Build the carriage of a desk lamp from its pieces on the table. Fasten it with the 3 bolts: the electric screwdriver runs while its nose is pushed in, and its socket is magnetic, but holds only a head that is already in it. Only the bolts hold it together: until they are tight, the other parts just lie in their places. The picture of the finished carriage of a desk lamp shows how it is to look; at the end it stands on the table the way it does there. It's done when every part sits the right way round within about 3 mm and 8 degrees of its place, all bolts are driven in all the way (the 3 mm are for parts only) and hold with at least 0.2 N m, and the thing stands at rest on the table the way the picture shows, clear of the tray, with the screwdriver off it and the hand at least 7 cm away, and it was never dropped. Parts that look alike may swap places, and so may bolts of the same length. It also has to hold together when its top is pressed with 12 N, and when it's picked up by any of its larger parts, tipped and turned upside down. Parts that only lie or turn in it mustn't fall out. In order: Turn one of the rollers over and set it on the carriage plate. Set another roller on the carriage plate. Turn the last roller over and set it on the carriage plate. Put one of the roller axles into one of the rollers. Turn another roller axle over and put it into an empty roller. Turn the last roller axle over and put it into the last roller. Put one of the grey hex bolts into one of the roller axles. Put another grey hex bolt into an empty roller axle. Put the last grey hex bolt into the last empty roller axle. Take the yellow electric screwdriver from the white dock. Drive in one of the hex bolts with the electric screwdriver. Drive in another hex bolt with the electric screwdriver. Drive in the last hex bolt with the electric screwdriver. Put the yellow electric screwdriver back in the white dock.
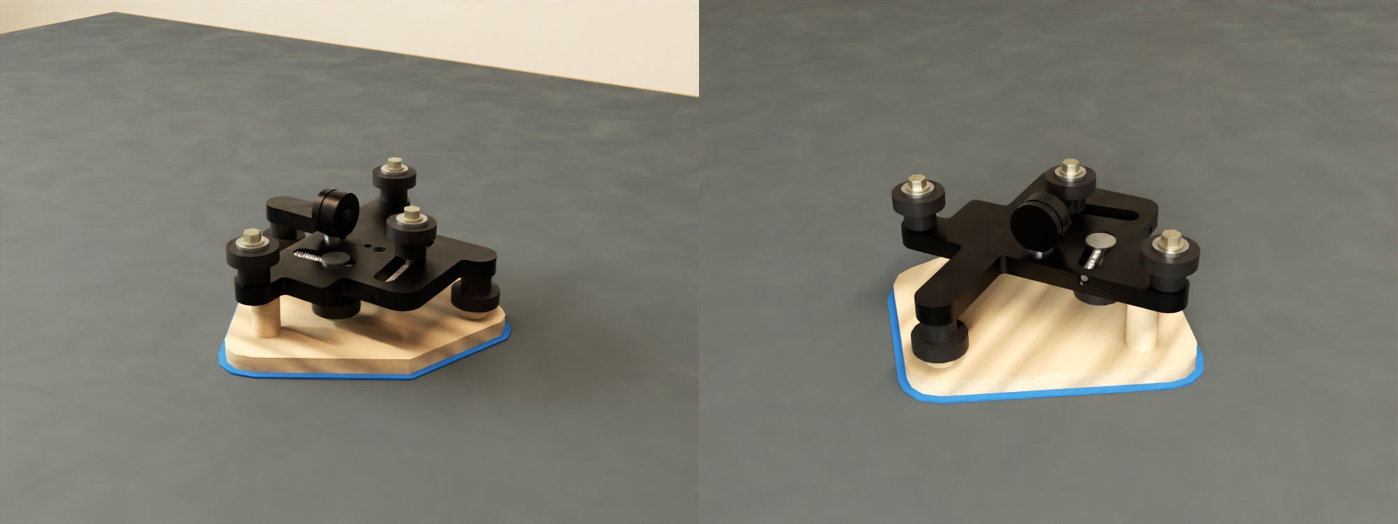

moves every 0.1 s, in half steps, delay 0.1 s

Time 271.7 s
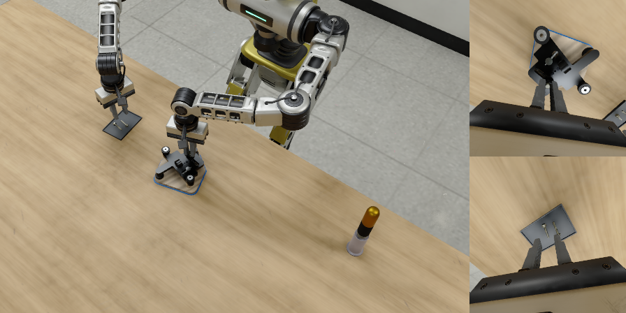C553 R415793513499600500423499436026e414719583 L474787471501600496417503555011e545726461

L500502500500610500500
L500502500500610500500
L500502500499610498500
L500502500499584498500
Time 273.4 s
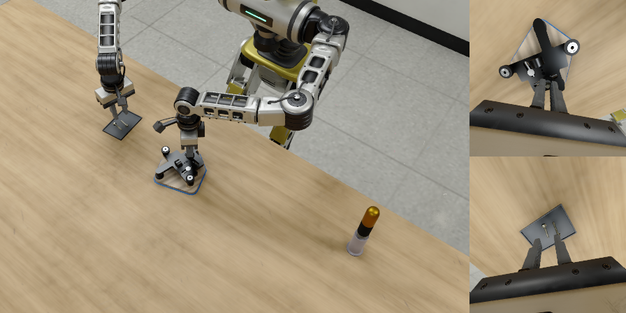C553 R415793513499600500423499436026e414719583 L474786471498600497491503600011e546725461

L500498500500500500500
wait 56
L500502500
L500504500500500500515
L500504500500500500510
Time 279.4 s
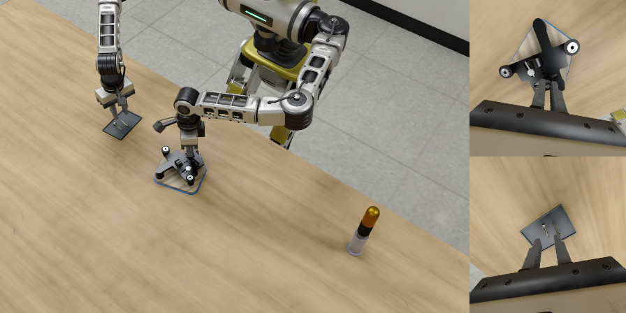C553 R415793513499600500423499436026e414719583 L474786471498600497491503600011e546725461

hold
hold
R500502500500500500485
R500508500500498500500 L500496500
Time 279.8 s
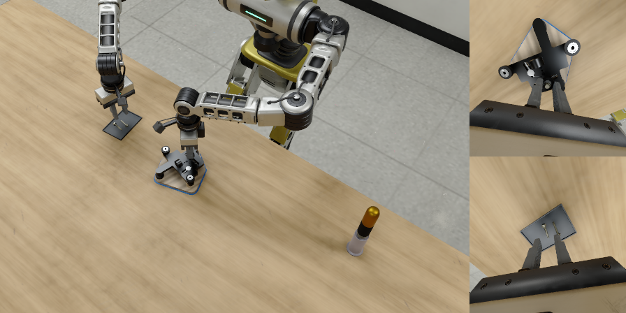C553 R415793513499600500423499436026e414719583 L474787471498600497491503600021e546725461

R502516499500496500500 L500490500
R503524501500492500500 L500478500
R503530501500490500500 L500470500
R503530501500492500500 L500462500
